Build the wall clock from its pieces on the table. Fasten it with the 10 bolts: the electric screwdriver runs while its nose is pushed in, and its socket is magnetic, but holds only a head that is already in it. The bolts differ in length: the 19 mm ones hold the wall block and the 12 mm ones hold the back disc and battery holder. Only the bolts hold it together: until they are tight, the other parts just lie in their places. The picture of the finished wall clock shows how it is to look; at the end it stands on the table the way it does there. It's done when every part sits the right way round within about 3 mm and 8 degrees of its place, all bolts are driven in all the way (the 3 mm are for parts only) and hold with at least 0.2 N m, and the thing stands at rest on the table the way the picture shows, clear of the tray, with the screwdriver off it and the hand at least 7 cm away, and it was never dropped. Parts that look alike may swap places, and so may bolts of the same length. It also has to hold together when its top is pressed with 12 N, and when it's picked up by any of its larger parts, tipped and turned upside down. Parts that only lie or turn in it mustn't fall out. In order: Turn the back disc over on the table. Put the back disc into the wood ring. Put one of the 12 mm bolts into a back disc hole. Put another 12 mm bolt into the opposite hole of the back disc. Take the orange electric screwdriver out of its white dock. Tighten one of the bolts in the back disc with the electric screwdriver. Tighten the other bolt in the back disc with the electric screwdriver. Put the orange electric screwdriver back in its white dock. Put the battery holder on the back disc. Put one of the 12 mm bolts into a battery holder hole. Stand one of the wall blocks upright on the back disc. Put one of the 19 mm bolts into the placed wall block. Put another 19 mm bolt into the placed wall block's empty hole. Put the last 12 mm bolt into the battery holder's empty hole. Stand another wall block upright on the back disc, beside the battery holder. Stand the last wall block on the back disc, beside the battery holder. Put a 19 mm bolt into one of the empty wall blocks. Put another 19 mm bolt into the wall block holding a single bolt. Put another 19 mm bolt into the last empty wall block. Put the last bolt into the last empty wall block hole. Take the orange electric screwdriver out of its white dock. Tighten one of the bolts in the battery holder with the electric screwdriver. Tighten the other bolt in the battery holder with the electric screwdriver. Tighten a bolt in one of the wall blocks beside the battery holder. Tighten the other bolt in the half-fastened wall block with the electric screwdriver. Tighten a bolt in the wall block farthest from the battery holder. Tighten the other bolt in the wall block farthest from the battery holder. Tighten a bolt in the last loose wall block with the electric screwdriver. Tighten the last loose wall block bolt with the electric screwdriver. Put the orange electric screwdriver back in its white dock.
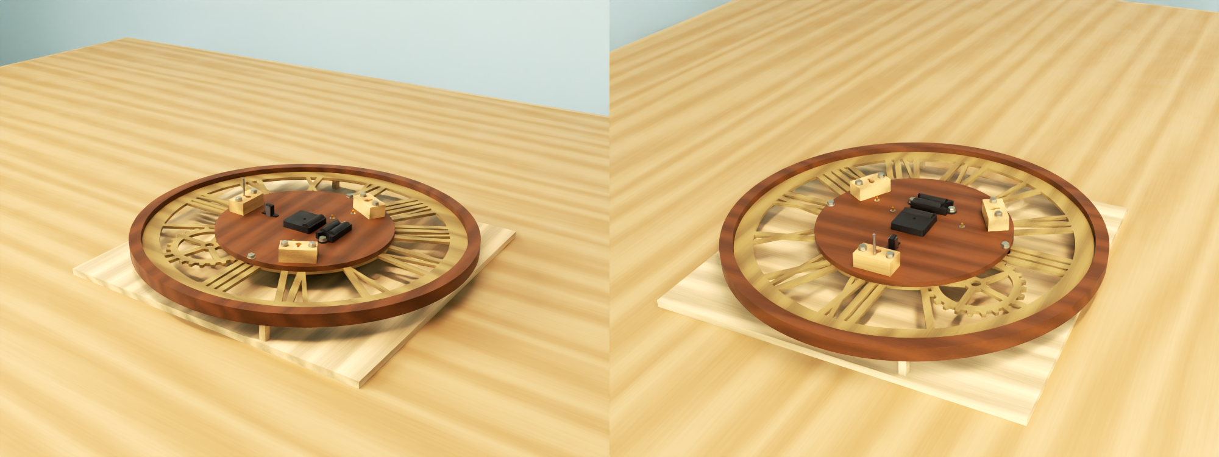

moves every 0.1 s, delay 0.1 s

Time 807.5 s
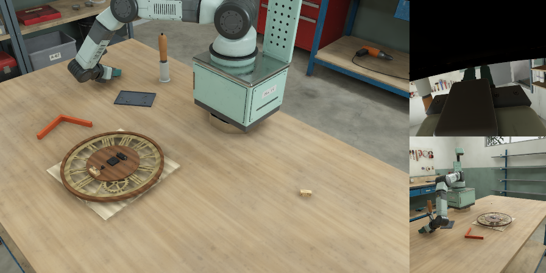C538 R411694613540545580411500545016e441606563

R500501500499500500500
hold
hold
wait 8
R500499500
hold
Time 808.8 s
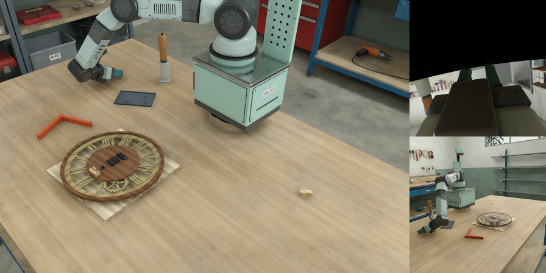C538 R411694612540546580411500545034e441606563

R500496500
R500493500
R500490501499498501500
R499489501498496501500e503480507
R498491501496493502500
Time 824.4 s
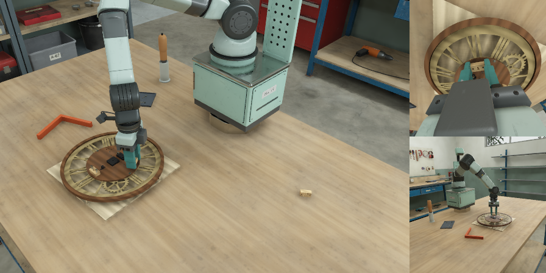C538 R452688458500600500482500402030e446570513

hold
R500502500
hold
R500501500
hold
hold
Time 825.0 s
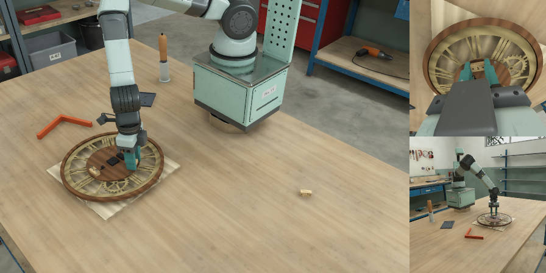C538 R452690458500600500481500402030e446570513

hold
hold
hold
hold
hold
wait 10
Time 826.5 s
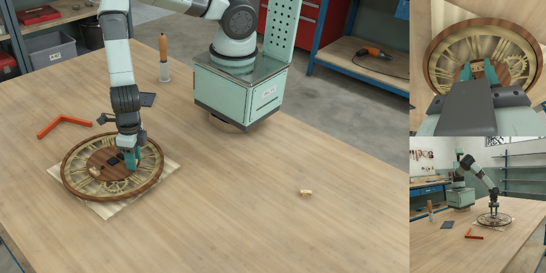C538 R452690458500600500481500402030e446570513

hold
hold
hold
hold
hold
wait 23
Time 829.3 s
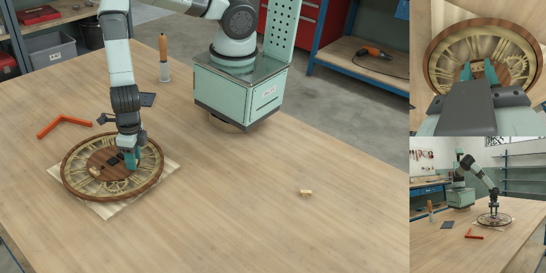C538 R452690458500600500481500402030e446570513

hold
hold
hold
hold
hold
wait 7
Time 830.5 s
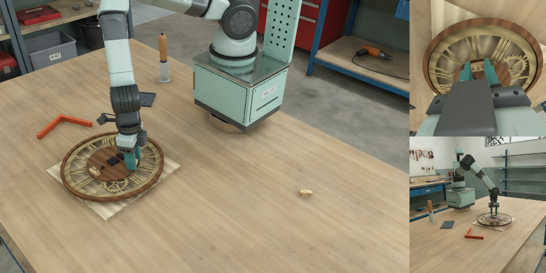C538 R452690458500600500481500402030e446570513

hold
hold
hold
hold
hold
hold
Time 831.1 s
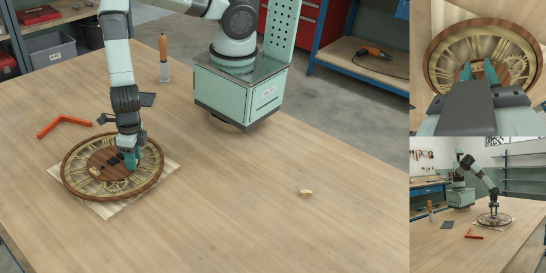C538 R452690458500600500481500402030e446570513

hold
hold
hold
hold
hold
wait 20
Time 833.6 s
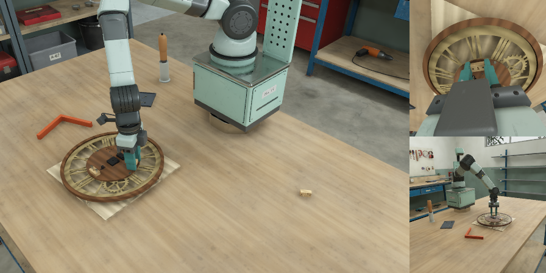C538 R452690458500600500481500402030e446570513

hold
R500501500500500500514
R500501500500500500509
hold
hold
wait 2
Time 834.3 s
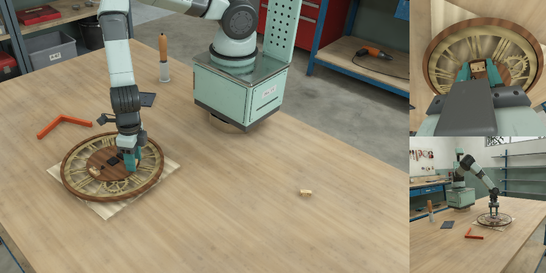C538 R452690458500600500481500402039e446571513

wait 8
R500499500
R500498500
R501494499
R504489498500498501500
R511486494500495503500e506488495
R520486489501492505506
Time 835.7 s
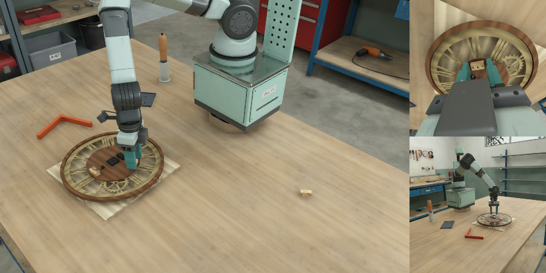C538 R453686457499600500484499401039e447568513

R528489485501488507500
R534492482501486508500
R537495482500485509496e520490465
R538497483500485509500
R539498483499484509500
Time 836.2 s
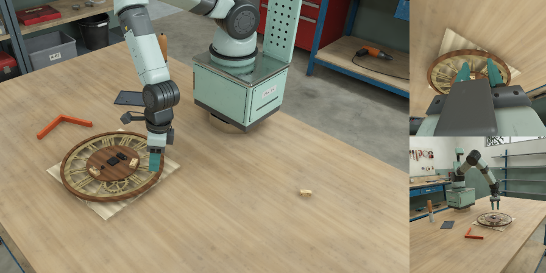C538 R469682450486599499505499400041e456561499

R539499483498484510500e522500466
R539499484498484509500
R541499485498484509500
R540499487497485509500
R542500488496485509500e525509469
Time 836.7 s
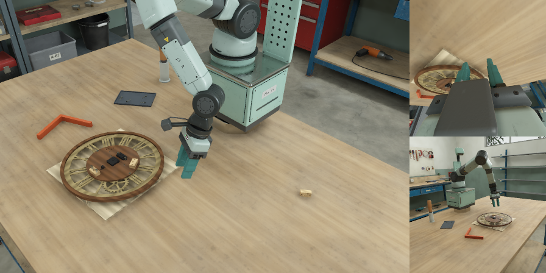C538 R492681441469594488537500407042e469561481

R541501490496485508500
R540500490495485508500
R542500490495484508500
R544501491495484508500
R544503492494485507500e535516473
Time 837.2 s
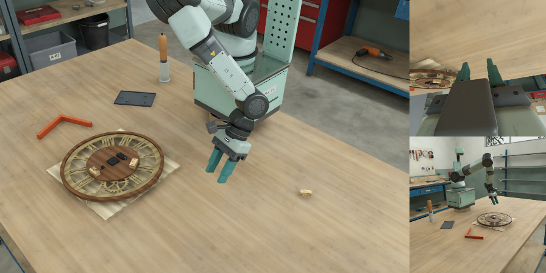C538 R515681436462587469563500422042e485565465

R543503493493485506500
R544502495493484506500
R544502497493484506500
R546502498492484506500
R546502499492485505500e543519485
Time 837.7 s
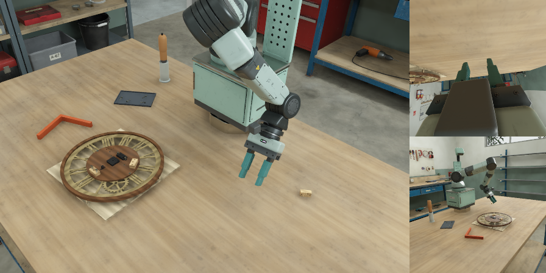C538 R539682434464577447583500444042e507574452

R547503500492485505500
R547504500492485504500
R547505501491484504500
R547507503491484503500e544523496
R544510505492486502500
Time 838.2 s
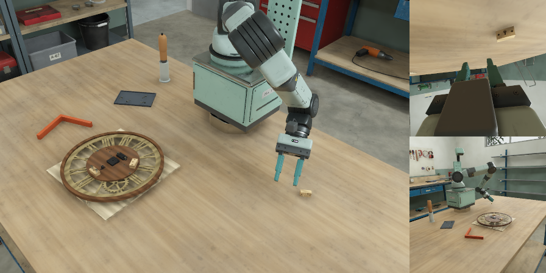C538 R565685435477564427596500470042e532584447

R539511506493488502500
R528509505495491501500
R515506503497495500500
R505503502
hold
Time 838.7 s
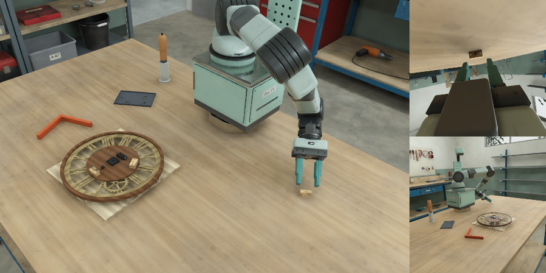C538 R580689438489556418599500487042e549593448

R500501500
hold
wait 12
R499502499
R498506499500501500500
R498510498500503500500
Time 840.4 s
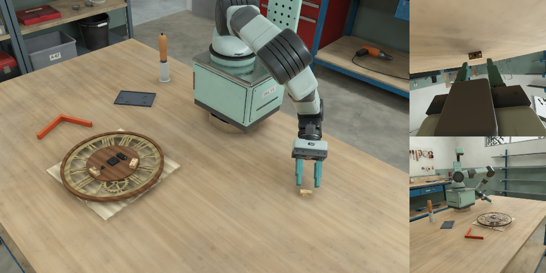C538 R580690437489556418599500486042e550594448

R498510498e500513499
R498508499499501500500
R499506500
R501504500e506500501
hold
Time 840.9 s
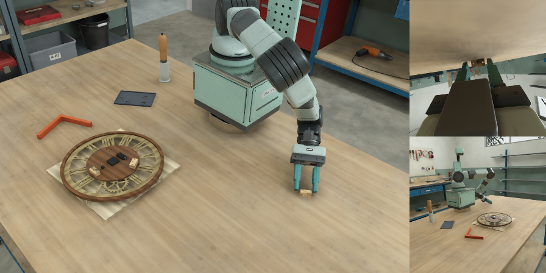C538 R579694437486556418599500483042e550599447

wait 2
R500500500500500500460
R500500500500500500460
R500500500500500500460
R500500500500500500464
hold
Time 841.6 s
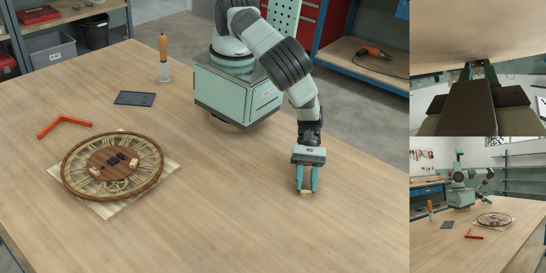C538 R579695437487556418599500484030e551598448

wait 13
R500499500
R500498500501500500500
R500497500504500500500
R500496500507500499500
R500497500511500498500
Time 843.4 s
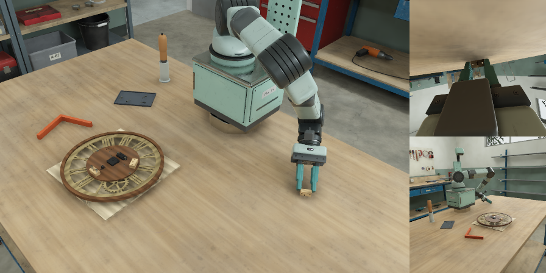C538 R579694437487559420599500484030e550597447

R499498499515500497500
R499499499517500497500
R499499499518500496500
R499498499518500496500
R499498499517500497500
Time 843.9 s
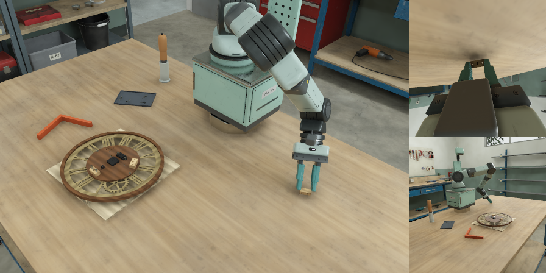C538 R579693437489578438599500483030e538585447

R500499499517500497500
R500500499517500496500
R499499498517500496500
R499498499517500497500
R500498499518500497500
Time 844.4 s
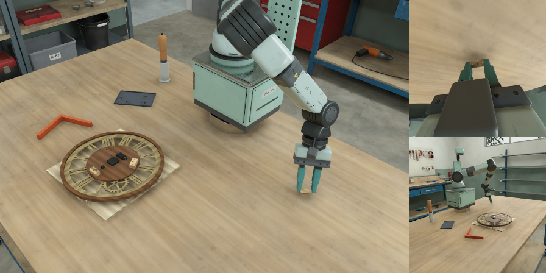C538 R578692436495595469599500483030e527577448

R500499499518500497500e483504500
R500499499518500496500
R499500500517500496500
R500500500517500497500
R500500500517500497500
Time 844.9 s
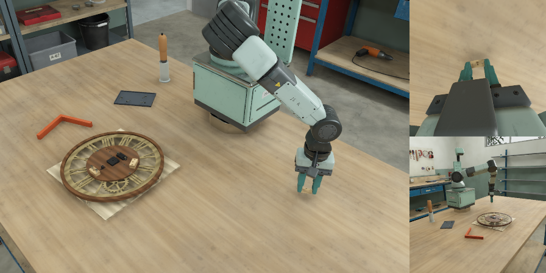C538 R579691436501600502599500483030e518579448

R499500500518500497500
R499500500517500497500
R500500499517500496500
R500500499517500496500
R499500500517500497500
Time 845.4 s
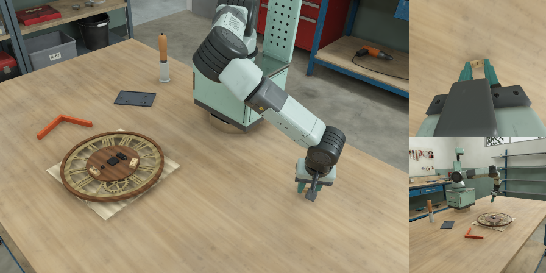C538 R579691435506594534598500483030e512593447

R499500500516500497500
R500500500513499497500
R501499500508499498500
R501499500504500500500
R500500500
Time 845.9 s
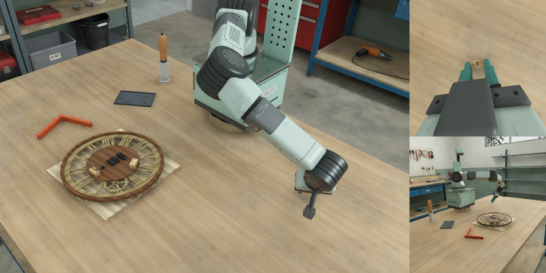C538 R579691435510583555599499483030e514604446

hold
hold
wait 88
R499499500
R498496501500501500500
R494492502500504500500
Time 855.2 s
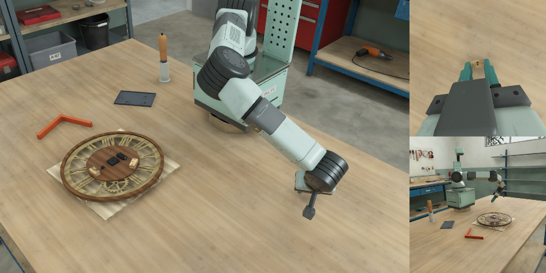C538 R578690435509583555599500483030e515604446

R488489505500507500500
R479488507500511499500
R472488510501515499500
R467490511501517500500e452487518
R467492512500518500500
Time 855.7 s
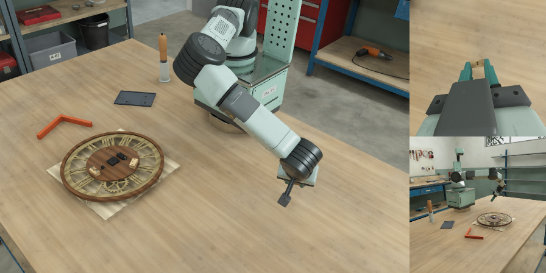C538 R568684439521583552593500463030e500598449

R468493512500518500500
R467493512500518500500
R467494512501517500500
R467495511501517500500
R468496511500518500500
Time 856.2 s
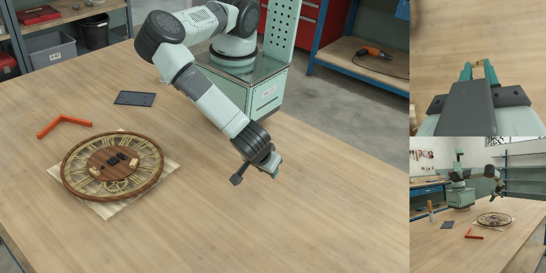C538 R552681444535583544578500437030e476590462

R467496511500518500500
R467496511500517500500
R467496512500517500500e471491538
R466496511500517500500
R467497511500517500500
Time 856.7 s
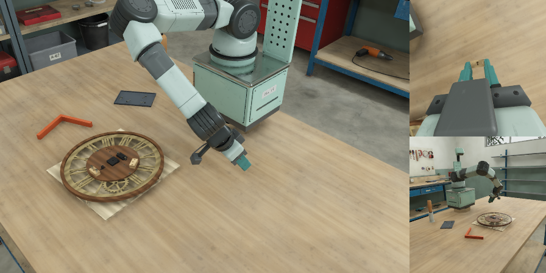C538 R531679450549583527549500413030e458583480

R466499511500518500500
R466499510500518500500
R466498510500518500500
R466498510500518500500
R467498511501517500500
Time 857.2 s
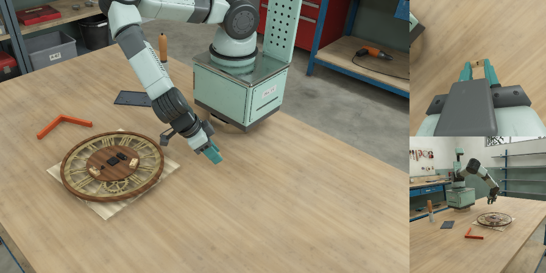C538 R513678455555583509517500402030e447578501

R466499511500517500500
R465499510500518500500
R464499510500518500500
R463499510500518500500
R463500511500518500500
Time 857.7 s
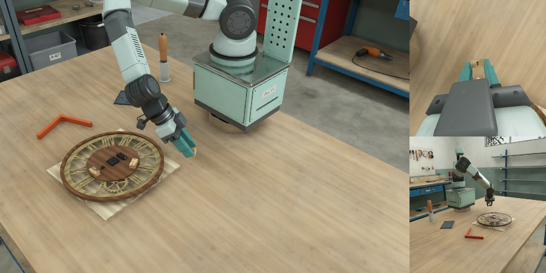C538 R494677460555583491484500401030e442575522

R464500510500518500500
R465499509500518500500
R465499511500518500500
R464500512500518500500
R463500511500518500500
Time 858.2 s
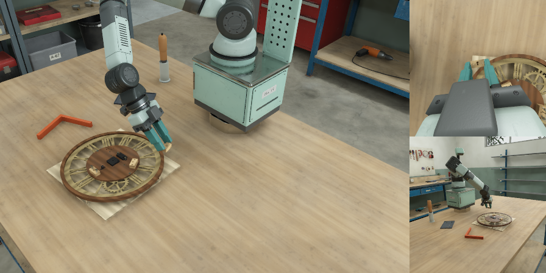C538 R474677466549583473451500413030e441573540

R464500510500517500500
R463501510500517500500
R464501511500518500500
R464502511500518501500
R463502511500518501500
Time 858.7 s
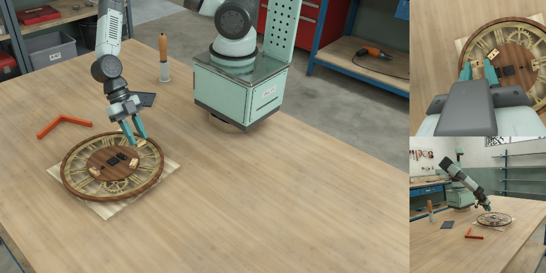C538 R456677470539583459427500431030e443573553

R462503512500518500500
R463505512500517500500
R466509511500516500500
R471512508500514500500
R480514506500510500500
